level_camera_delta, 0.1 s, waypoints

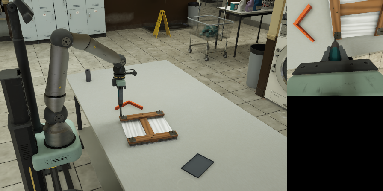R -134 751 1465, 0 100 0, 24 0 -97, 27. Base. Camera 919, 0 45 89, 100 0 0

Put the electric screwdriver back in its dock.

R500504500499500500490 B500500500
